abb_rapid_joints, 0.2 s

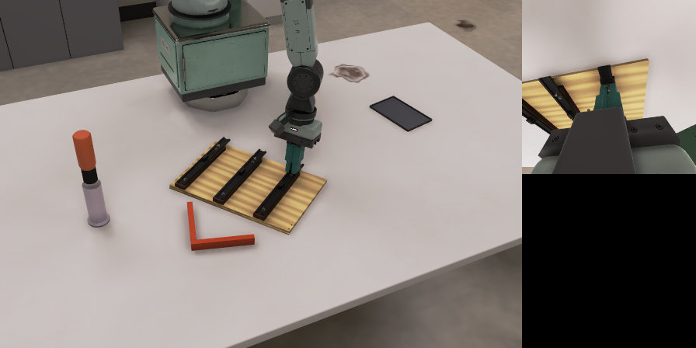R joints -10 54 2 113 -43 14 -74, 440 30 41, 9 -11 -99, 80 60 0, 5. Camera 1382 -508 884, -70 34 -63, 42 91 2
MoveAbsJ [-9.6,53.5,2.4,112.7,-43.4,13.9,-73.6], vmax, fine, tool0;
g_MoveTo 4.8;

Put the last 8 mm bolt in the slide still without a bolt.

MoveAbsJ [-9.7,53.7,2.3,112.7,-43.5,13.7,-73.5], vmax, fine, tool0;
g_MoveTo 5.1;
